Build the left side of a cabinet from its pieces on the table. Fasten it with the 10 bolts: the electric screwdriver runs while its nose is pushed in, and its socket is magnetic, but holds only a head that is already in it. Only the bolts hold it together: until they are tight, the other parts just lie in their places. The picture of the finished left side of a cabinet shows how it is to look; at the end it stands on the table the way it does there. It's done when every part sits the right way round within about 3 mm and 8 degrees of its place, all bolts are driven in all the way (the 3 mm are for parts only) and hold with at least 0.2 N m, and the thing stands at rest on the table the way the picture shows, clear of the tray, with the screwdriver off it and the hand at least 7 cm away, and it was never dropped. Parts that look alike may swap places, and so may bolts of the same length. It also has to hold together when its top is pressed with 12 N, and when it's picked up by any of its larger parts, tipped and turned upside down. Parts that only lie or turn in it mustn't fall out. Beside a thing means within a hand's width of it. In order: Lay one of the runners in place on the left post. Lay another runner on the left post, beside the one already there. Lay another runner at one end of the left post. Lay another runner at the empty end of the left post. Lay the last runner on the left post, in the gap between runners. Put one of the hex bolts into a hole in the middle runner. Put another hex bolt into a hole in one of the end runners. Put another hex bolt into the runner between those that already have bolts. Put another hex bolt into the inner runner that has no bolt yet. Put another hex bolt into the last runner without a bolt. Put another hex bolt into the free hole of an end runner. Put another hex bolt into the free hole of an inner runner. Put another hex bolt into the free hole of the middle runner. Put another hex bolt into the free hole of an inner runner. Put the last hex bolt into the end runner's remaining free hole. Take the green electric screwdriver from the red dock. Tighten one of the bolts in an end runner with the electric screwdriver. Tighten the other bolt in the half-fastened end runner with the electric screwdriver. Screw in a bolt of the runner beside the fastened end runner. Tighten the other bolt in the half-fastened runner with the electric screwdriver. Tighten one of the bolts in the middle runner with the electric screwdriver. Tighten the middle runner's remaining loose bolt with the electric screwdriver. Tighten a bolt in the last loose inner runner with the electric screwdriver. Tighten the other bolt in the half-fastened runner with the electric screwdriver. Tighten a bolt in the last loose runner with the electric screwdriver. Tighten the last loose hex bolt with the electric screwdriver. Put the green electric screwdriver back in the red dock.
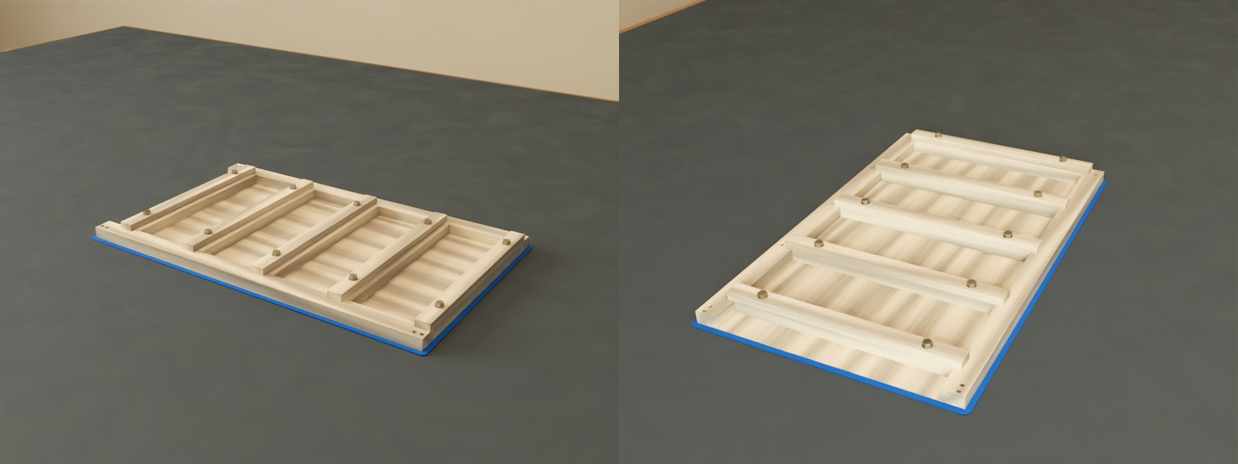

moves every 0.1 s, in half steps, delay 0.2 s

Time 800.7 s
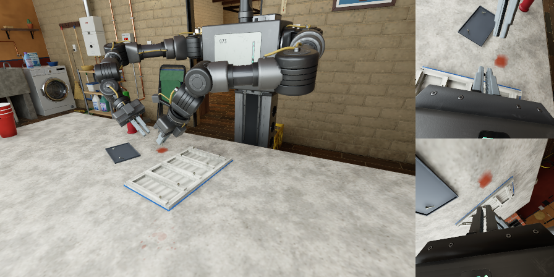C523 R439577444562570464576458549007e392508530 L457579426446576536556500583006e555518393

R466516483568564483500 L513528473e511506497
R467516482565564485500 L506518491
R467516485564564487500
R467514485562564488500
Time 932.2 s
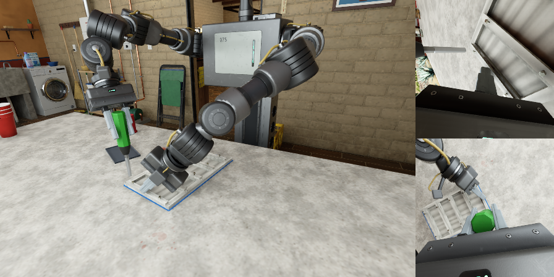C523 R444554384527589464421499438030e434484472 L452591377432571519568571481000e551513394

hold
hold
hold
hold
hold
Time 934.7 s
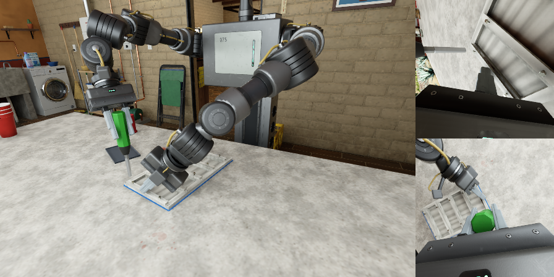C523 R444554384527589464421499438030e434484472 L452591377432571519568571481000e551513394

hold
hold
hold
hold
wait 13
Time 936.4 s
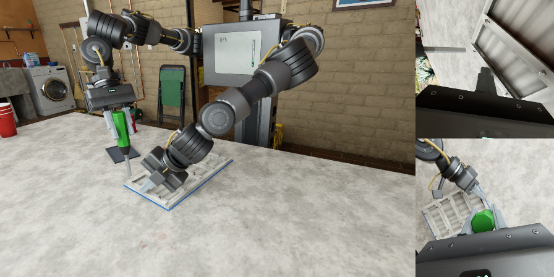C523 R444554384527589464421499438030e434484472 L452591377432571519568571481000e551513394

hold
hold
hold
hold
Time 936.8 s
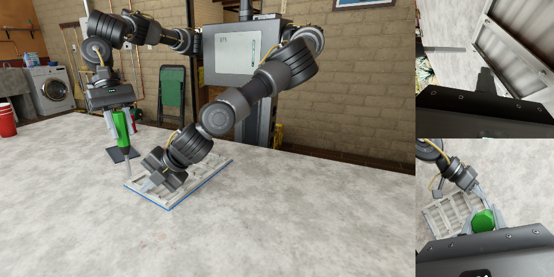C523 R444554384527589464421499438030e434484472 L452591377432571519568571481000e551513394

hold
hold
hold
hold
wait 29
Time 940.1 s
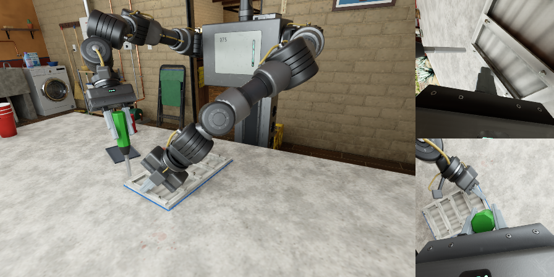C523 R444554384527589464421499438030e434484472 L452591377432571519568571481000e551513394

hold
hold
hold
hold
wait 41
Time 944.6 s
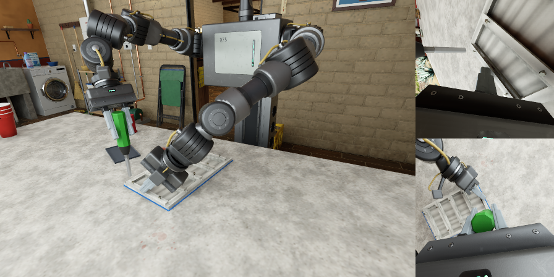C523 R444554384527589464421499438030e434484472 L452591377432571519568571481000e551513394

hold
hold
hold
hold
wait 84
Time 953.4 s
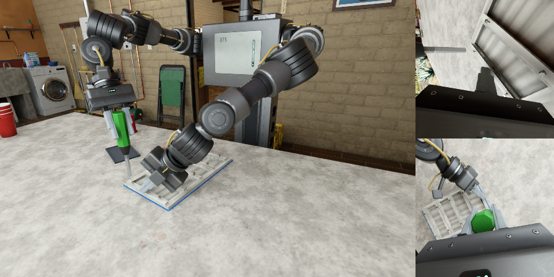C523 R444554384527589464421499438030e434484472 L452591377432571519568571481000e551513394

hold
hold
hold
hold
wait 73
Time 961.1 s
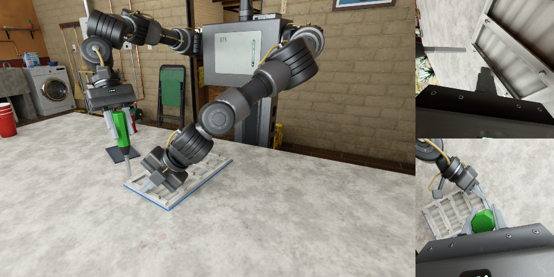C523 R444554384527589464421499438030e434484472 L452591377432571519568571481000e551513394

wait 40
L500510500
hold
hold
hold
hold
hold
hold
hold
hold
hold
hold
hold
hold
hold
hold
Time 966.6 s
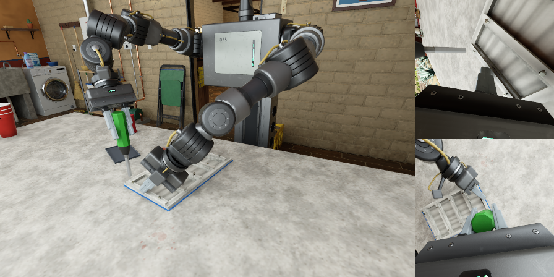C523 R444554384527589464421499438030e434484472 L452591377431570519568571481000e551513394

hold
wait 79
R500500497
R501502496501500499500
R506502494503500500500
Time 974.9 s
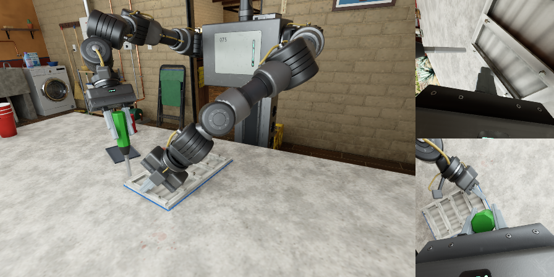C523 R444554384527589464421499438030e434484472 L452591377431570519568571481000e551513394

R506500494
hold
R500500497
R499500499
